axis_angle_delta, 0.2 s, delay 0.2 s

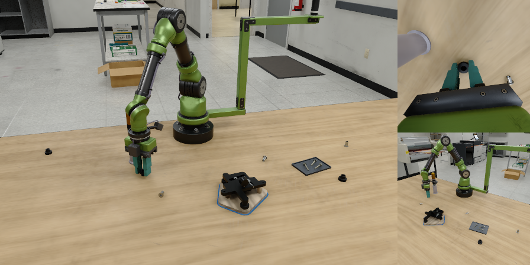R 260 -233 783, 0 1 -100, 64 77 0, 25. Camera 1237 -277 1404, -87 21 -45, 24 97 0

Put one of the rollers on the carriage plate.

position: 1.5 2.7 3.7; rotation: 0.02 0.10 -0.99 3.9; gripper: 0.0
